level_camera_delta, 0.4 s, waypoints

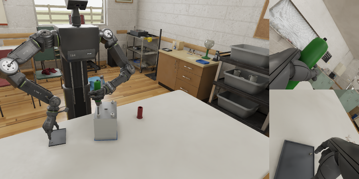R -458 745 852, 4 98 17, -21 17 -96, 48, tips 13 -2 103, 12 80 105, 5 36 62, -8 34 55, -18 33 50. L -222 454 859, -77 -10 -63, -63 24 74, 0, tips 14 -46 102, 17 -64 105, 4 -38 104, -10 -50 102, -23 -50 90. Base. Camera 791, 2 44 90, 100 -5 0

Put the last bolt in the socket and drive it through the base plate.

R500500500t500500500m500500500r500500499l500500500 L500502500500500500500t500475486i500507500m501511494r500500500l500501501 B500500500
